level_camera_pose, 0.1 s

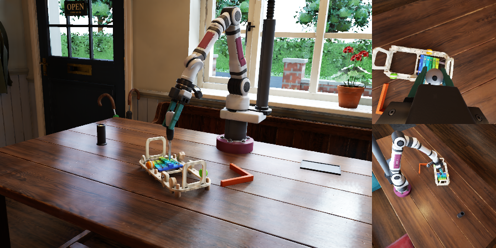R -55 298 1158, -35 90 -24, -55 1 84, 35. Camera 471, 1 24 97, 100 -3 0
R486574540465590476445501584035

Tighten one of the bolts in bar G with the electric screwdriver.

R486575540465591476445501584025
